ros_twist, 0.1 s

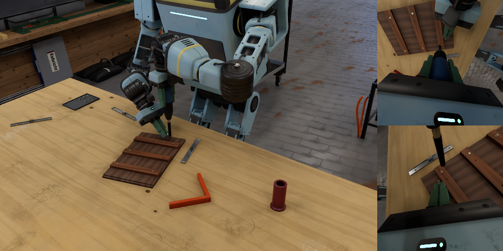R 306 2 39, 4 73 -68, 100 -7 -1, 2. L 327 45 203, -1 0 -100, -100 5 1, 35. Base. Camera 1262 930 836, -66 -56 -50, -63 78 -3

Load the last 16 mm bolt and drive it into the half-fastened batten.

right_twist: {linear: {x: 0.107, y: -0.016, z: 0.044}, angular: {x: 0.60, y: 0.08, z: 0.29}}
right_gripper: {position: 0.000}
left_twist: {linear: {x: 0.120, y: -0.071, z: 0.110}, angular: {x: 0.00, y: -0.01, z: -0.68}}
left_gripper: {position: 0.000}
cmd_vel: {linear: {x: 0.000, y: 0.000}, angular: {z: 0.00}}
